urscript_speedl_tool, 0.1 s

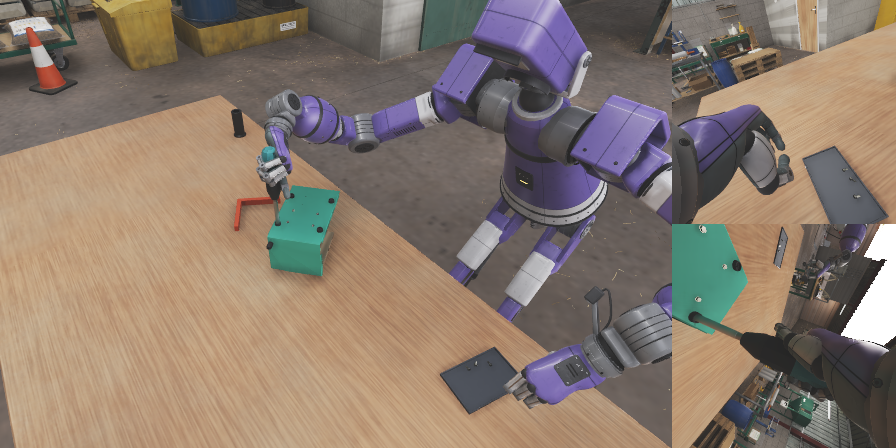R -187 574 812, -69 36 -63, 70 9 -71, 0, tips 64 96 79, 21 33 80, 5 30 73, -11 24 54. L 318 710 405, -15 94 31, 89 0 45, 1, tips 17 -35 107, 18 -59 108, 7 -43 74, -10 -40 66. Base. Camera 845, 0 65 76, 100 0 0

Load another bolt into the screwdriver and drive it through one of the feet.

speedl(in_tool([0.000, 0.000, 0.000, 0.00, 0.00, 0.00]), a=5) # right
rq_move(255) # right
set_thumb([0.000, 0.000, 0.000]) # right
set_index([0.000, 0.000, 0.000]) # right
set_middle([0.001, -0.005, -0.011]) # right
set_ring([0.000, 0.000, 0.000]) # right
speedl(in_tool([0.000, 0.000, 0.000, 0.00, 0.00, 0.00]), a=5) # left
rq_move(251) # left
set_thumb([0.000, 0.000, 0.000]) # left
set_index([0.000, 0.000, 0.000]) # left
set_middle([0.000, 0.000, 0.000]) # left
set_ring([0.000, 0.000, 0.000]) # left
set_base([0.000, 0.000, 0.00])
